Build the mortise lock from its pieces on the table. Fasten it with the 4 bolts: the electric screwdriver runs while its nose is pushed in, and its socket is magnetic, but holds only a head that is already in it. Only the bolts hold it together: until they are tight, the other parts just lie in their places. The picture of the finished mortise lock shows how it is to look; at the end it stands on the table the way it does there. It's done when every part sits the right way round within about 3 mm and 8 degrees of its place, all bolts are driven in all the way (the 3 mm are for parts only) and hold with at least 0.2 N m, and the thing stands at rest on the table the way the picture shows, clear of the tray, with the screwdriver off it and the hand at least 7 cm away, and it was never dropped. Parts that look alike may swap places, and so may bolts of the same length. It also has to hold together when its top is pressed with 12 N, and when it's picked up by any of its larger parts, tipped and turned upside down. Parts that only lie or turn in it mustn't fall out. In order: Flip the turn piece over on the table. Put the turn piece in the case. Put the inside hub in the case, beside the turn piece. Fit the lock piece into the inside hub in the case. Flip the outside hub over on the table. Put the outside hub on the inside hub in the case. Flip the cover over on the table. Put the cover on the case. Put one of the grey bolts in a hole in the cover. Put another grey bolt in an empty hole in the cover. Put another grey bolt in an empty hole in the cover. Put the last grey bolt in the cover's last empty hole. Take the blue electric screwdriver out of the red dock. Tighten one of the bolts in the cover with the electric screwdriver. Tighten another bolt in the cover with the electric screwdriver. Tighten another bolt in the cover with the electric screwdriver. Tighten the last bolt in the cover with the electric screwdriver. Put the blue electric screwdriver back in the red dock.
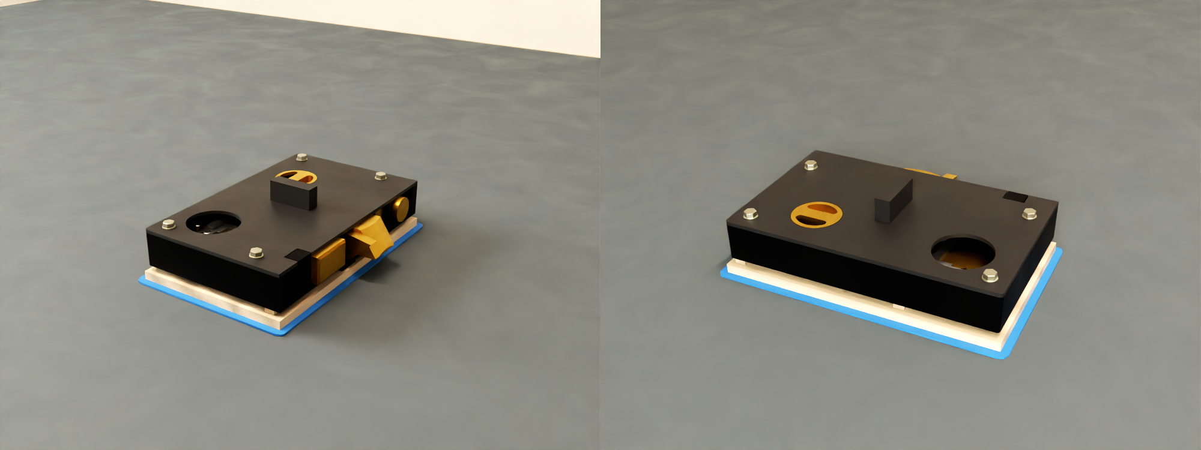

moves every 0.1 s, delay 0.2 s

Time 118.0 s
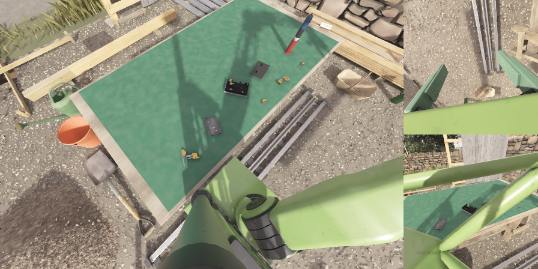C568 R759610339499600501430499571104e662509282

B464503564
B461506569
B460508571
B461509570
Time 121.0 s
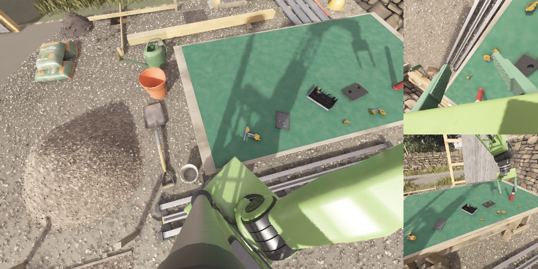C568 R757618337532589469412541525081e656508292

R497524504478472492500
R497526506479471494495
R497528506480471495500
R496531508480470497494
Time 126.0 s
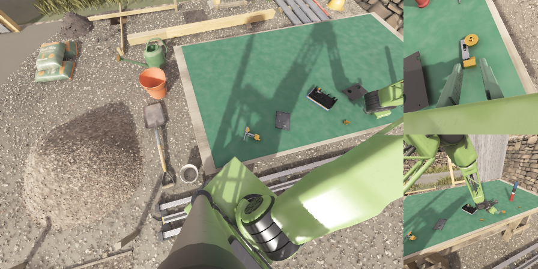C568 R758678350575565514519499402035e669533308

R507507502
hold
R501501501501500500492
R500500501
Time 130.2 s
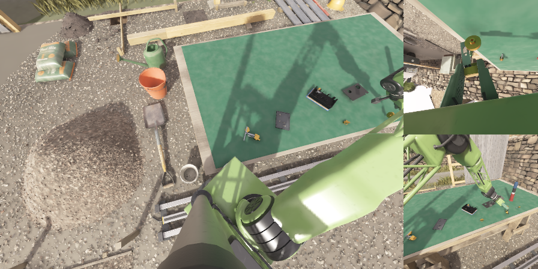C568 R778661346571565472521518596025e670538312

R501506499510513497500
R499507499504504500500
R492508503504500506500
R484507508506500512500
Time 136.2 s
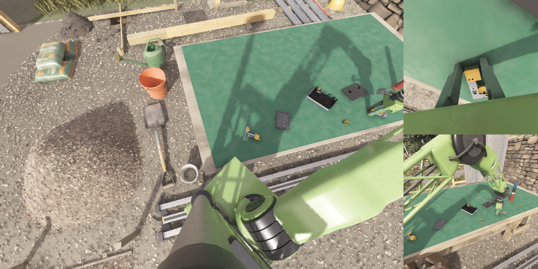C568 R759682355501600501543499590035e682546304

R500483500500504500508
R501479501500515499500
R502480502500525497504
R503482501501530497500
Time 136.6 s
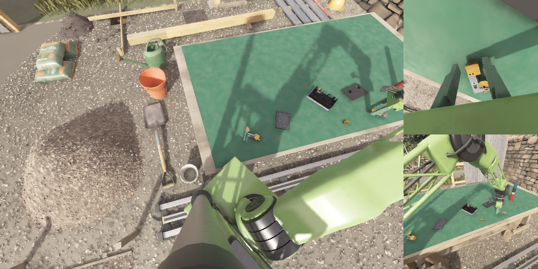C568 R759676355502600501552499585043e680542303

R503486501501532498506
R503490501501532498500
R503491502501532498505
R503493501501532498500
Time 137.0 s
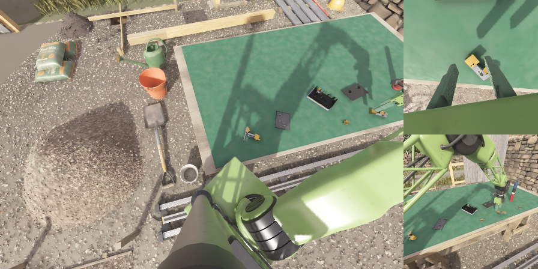C568 R760669354506600500589495546058e678538302

R503496501501532498505
R503498501501532498500
R503500501501531498500
R502504501501530498500
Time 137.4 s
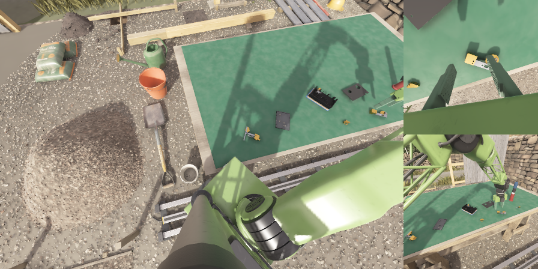C568 R761667353508600498600492504062e677537302

R502507501501529499500
R501508501500522499500
R501508500500514499500
R500504500500507500500
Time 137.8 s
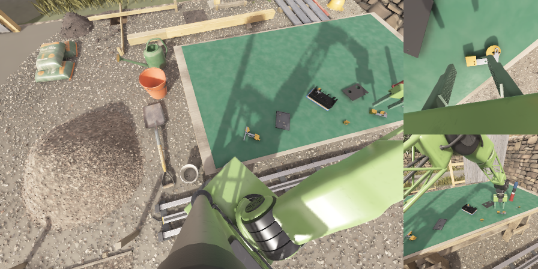C568 R760670353509599496592490463062e678540304

R501502500
R500501500500500500500
R500500500
hold
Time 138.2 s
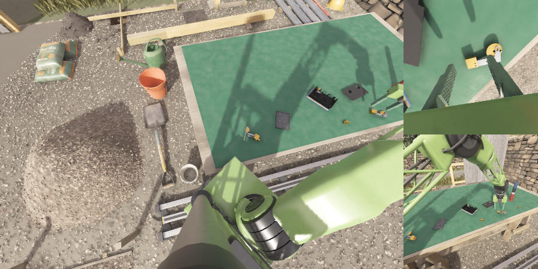C568 R760671353509599495590490457062e678540304

hold
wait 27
R500500500500500500482
R500506500
R501514500500500500471
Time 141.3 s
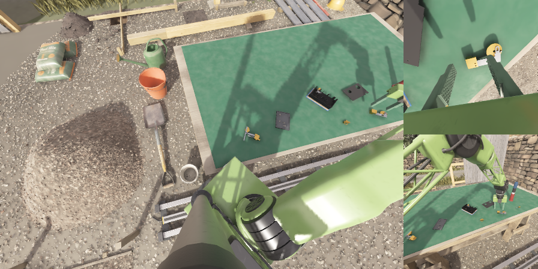C568 R760671353509599495590490457062e678540304

R502519499
R502519499
R501515499
R501510500
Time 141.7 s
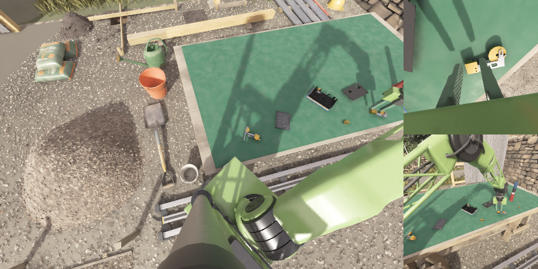C568 R761678353509599495590490457033e681545305

R501505500
R500504500500500500492
hold
R500504501
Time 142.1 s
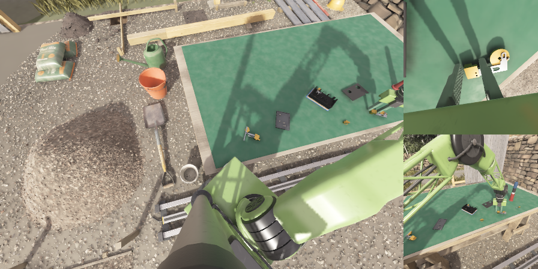C568 R761680353509599495590490457027e681546306

R500504501500500500490
R500504501500500500490
R500504501501500500490
hold
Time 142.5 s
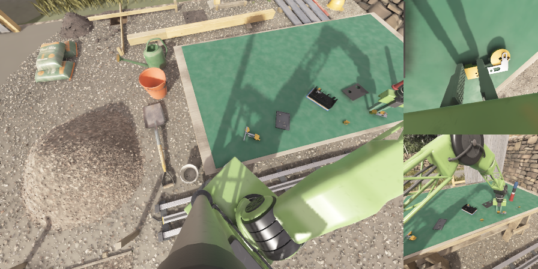C568 R761680353509599494590489458024e681546306

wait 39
R499499501500499501500
R498491501500496501500
R495484502500487500500
R491481503499476500500
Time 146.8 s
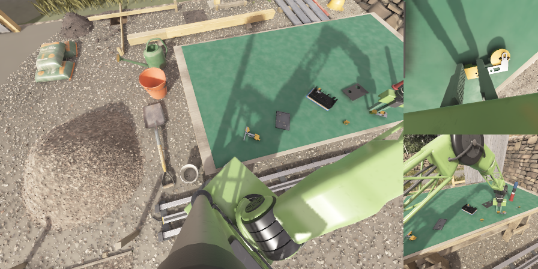C568 R761679353509599495591490460024e681545306

R487485505498468501500
R485489505498466502500
R485491505498466502500
R485492505498466501500
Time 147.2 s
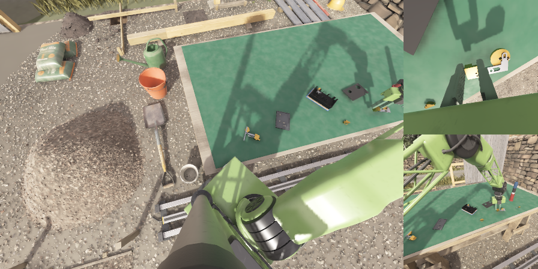C568 R758673355510599497599490497024e676539305

R484492506498466501500
R484493506498466502500
R484495505498466502500
R484494505498466501500
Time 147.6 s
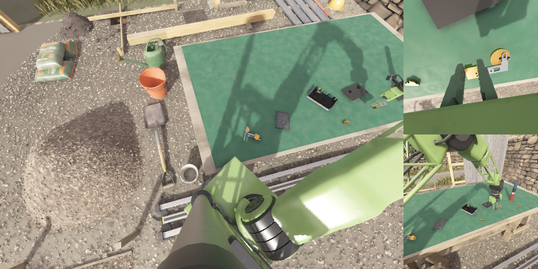C568 R752669359509600499588493548024e672534306

R484494505498466501500
R484496505498466501500
R484496505498466501500
R483496505498466501500
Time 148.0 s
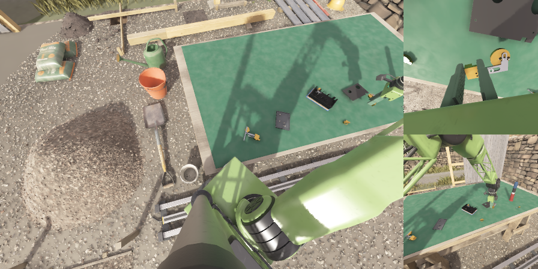C568 R744667362507600500546497589024e668530307

R483496505499466501500
R484497506499465501500
R483497505498465501500
R483497506498466501500
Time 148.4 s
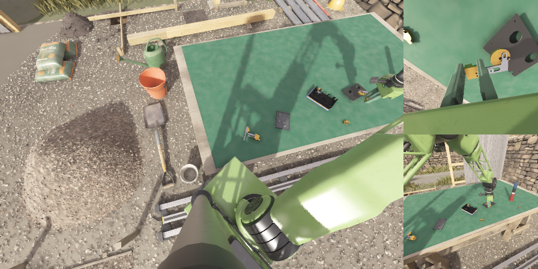C568 R737666366506600501501499600024e663527308

R483497505499466501500
R483499505499466501500
R483499505499466501500
R482499505499466501500
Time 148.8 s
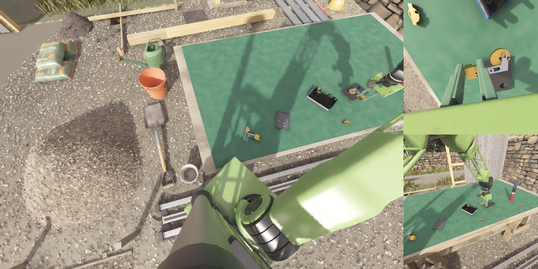C568 R728665369504600501450501586024e659524310

R482499505499466501500
R483500505499466501500
R484501505499466501500
R484501505499466501500
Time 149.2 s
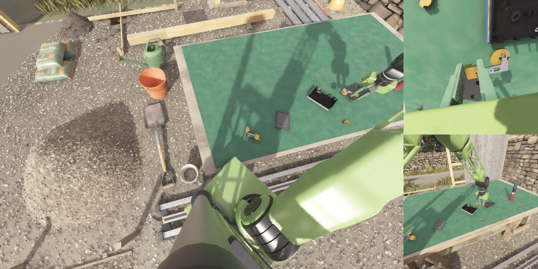C568 R719665371503600501413502549024e656522311

R484501505499465500500
R484502505500465500500
R485504505500466501500
R486505505499466501500
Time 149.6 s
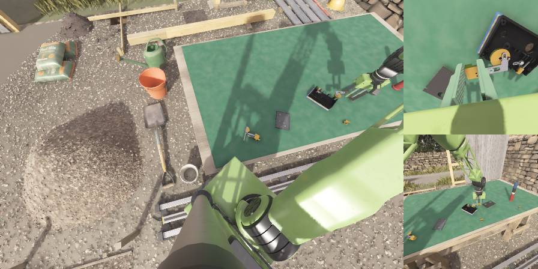C568 R710666373502600501400502497024e652520313

R486506506499466501500
R486507505499467501500
R489509503500473501500
R494511501500483501500
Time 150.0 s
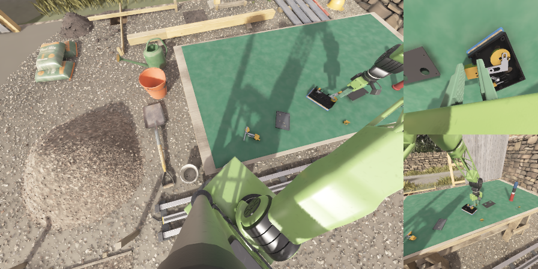C568 R703668374500600500415500447024e650521316

R498510500500492501500
R499505500500497501500
R500500499500499500500
hold
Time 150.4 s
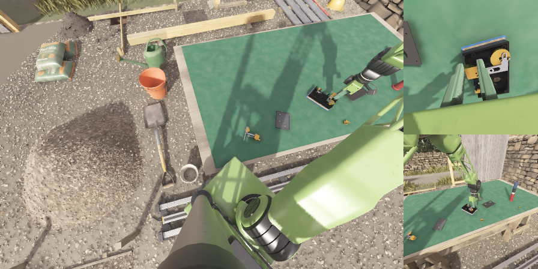C568 R700673374499600500429499429024e650523318

R500500500
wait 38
R499500501
R499500505499499500500
R499500506498499500500
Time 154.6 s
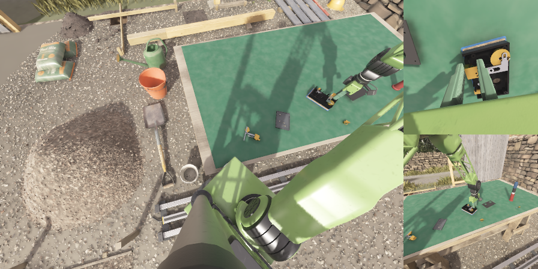C568 R700672374499600500430499429024e650523318

hold
R499500501
hold
hold
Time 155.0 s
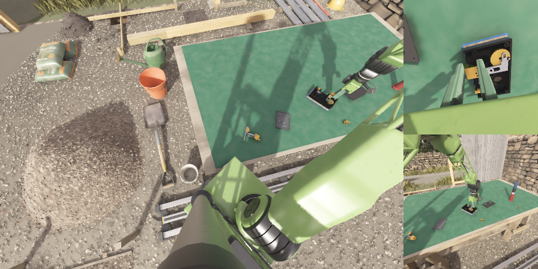C568 R700673376499600498430498428024e650524319

hold
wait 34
R500500499
R501501499
R501502499
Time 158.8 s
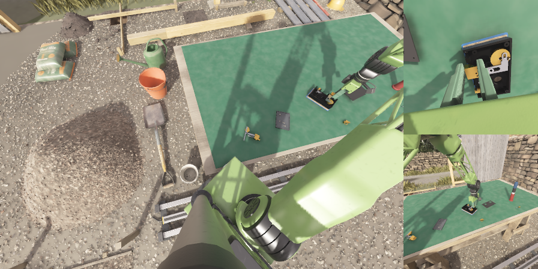C568 R700673376499600498430498428024e650524319

R500502500
R500502500
hold
R500501500
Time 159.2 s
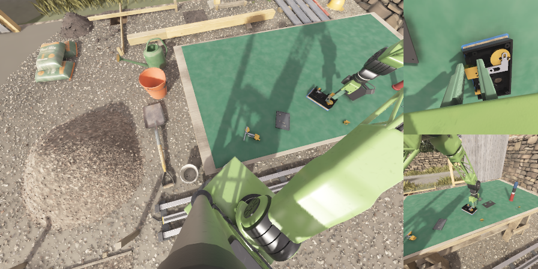C568 R700674375499600498430498428024e650525319

R500501500
R500502500
hold
hold
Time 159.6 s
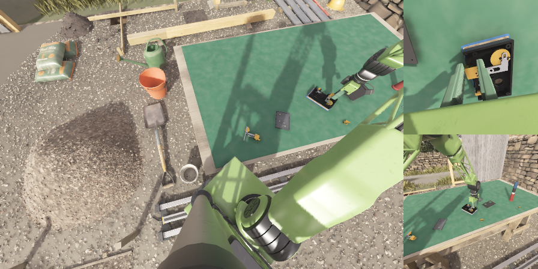C568 R700675375499600498430498428024e651525320

R500500500
hold
hold
R500500500
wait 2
R499500500
hold
R500500500
hold
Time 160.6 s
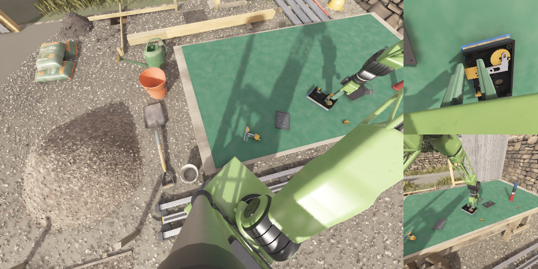C568 R700675376499600498430498428024e651525320

R500500500500500499500
R500501500
R500503499
R500504499
R500505500
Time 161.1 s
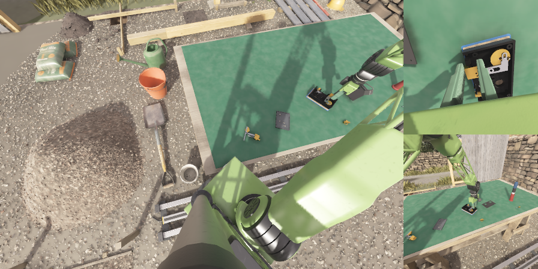C568 R700676376500600498430499428024e651526320

R500505500
R500504500
R500502500
R500503500500500500500
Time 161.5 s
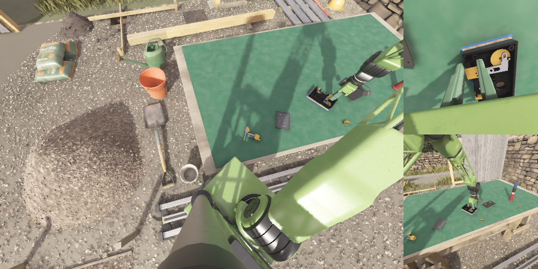C568 R700677375500600498430499429024e651527321

R500504500
R500505499
hold
R500504500
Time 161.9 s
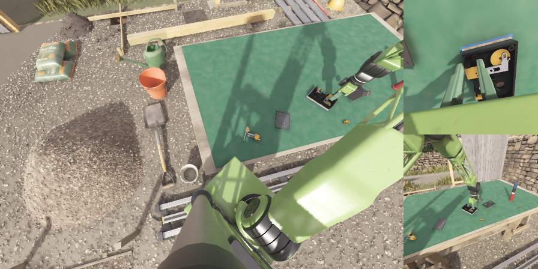C568 R700677376500600498430498429024e652527321

hold
R500503500
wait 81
R500504500500500499515
R500503500500500499505
R500502500
R500502499
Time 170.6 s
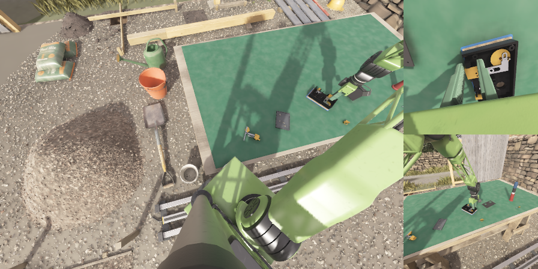C568 R700677376500600498430499429029e651526321

R500501499
R499496500
R499490500
R500482500
R500478500
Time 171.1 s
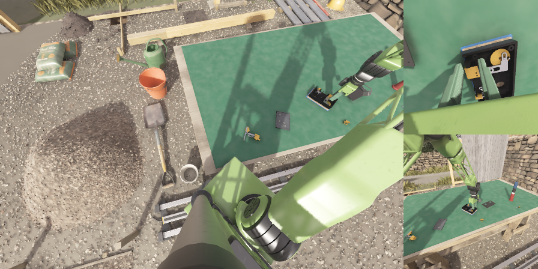C568 R700676376500600498430499429029e650525320

R500481501
R500487501
R500493500
hold
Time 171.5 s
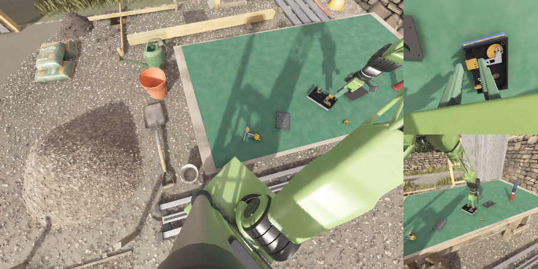C568 R700668376501600498430499429029e648520317

hold
hold
hold
B498501500
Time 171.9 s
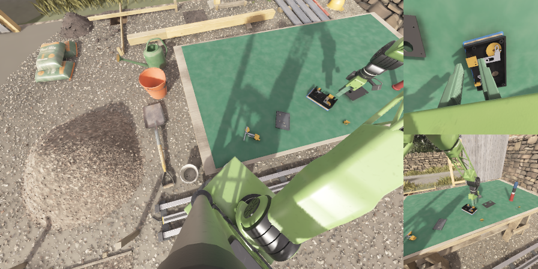C568 R700666376500600498430499429029e648520317

B492505499
B483510498
B473515498
B465520497
B458523496
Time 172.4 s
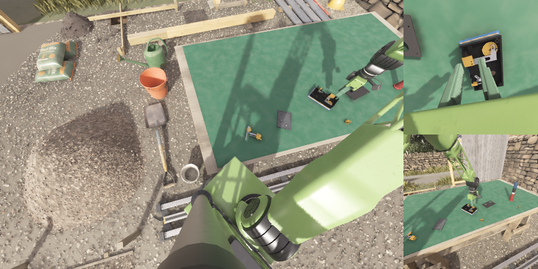C568 R700667376500600498430499429029e646520316

B453526495
B448530495
B444531495
B443531494
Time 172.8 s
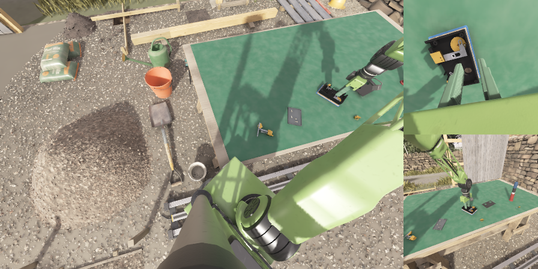C568 R700667376500600498430499429029e647520317

B443531494
B444530495
B446529495
B450526495
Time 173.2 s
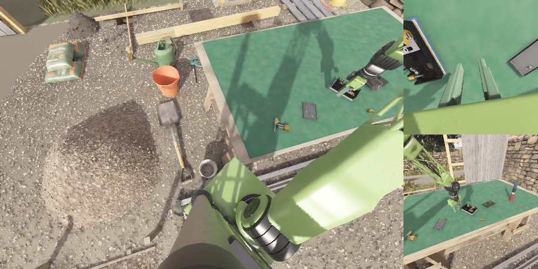C568 R700666376501600498430499429029e648520317

B455523496
B462520496
B470516497
B478511498
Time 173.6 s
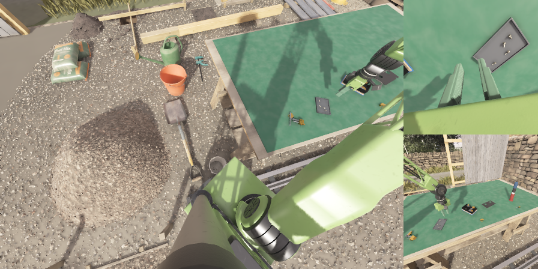C568 R700666376501600498430499429029e646520316

B487506499
hold
hold
hold
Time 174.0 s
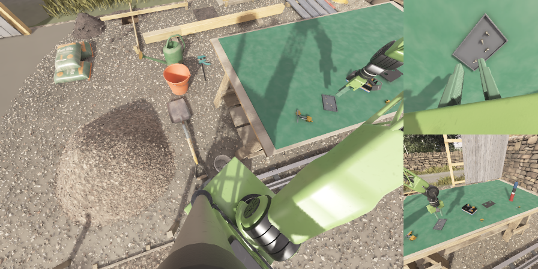C568 R700666376501600498430499429029e648520317

hold
hold
hold
hold
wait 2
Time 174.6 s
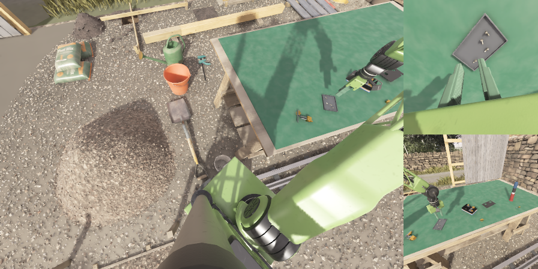C568 R700666376501600498430499429029e648520317

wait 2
R500500500500500500506
R496496497501503500500
R490490493502508501512
R480486484504514502500
R471486476504519503507
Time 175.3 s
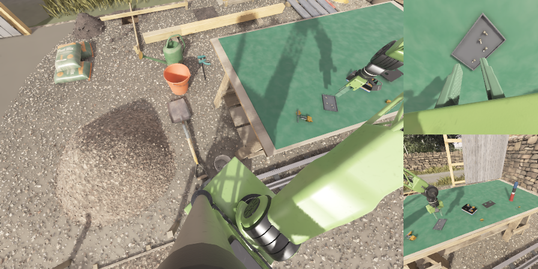C568 R698664374500600500426500433045e646517315

R464488469504522504500
R461494467503524505507
R461500465501524506500
R460504465500524506506
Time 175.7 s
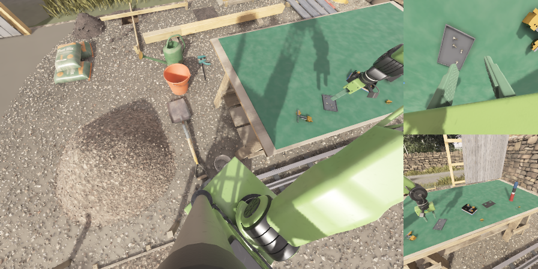C568 R683660363496600507408499460059e639505306

R461507466500525506500
R463509466499525506500
R468512468497523506500
R473516472496520505500
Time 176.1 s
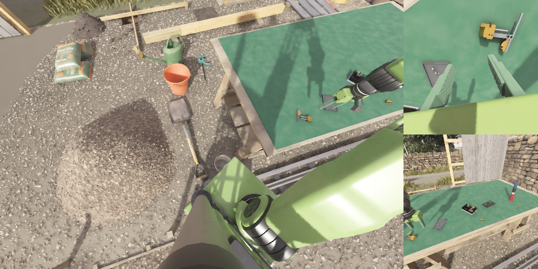C568 R667662348491599510400491497065e635499300

R481517480497515504500
R488513489498509503500
R495508495498504502500
hold
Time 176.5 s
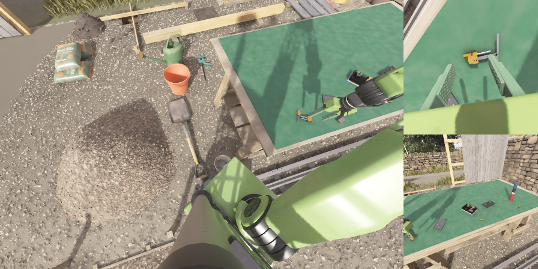C568 R659669339487599508403485521065e637500300

R500500500500500500500
hold
hold
hold
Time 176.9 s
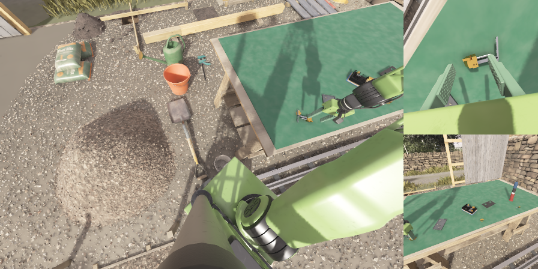C568 R658669339486599508404485523065e637500301

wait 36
R500501500500500500484
R500507501500501500500
R500514502500501500481
R500519503500501500500
R500520503
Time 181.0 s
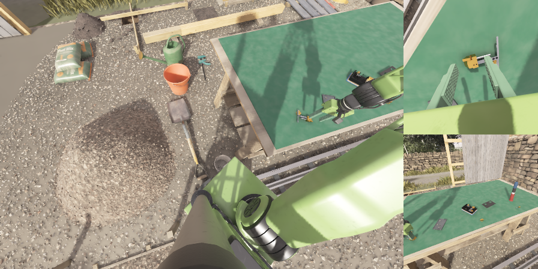C568 R658672339487599508404485523045e639503303

R500516502500501500500
R500509501
R500504500
R500502500500500500492
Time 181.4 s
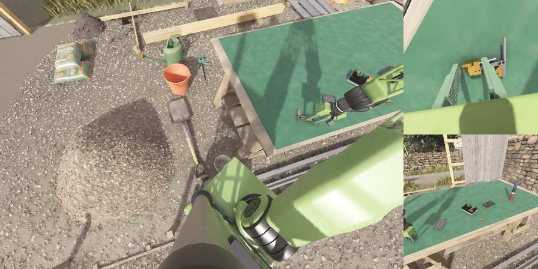C568 R658679340486599508404485525041e642508307

hold
R499501500500500500460
hold
hold
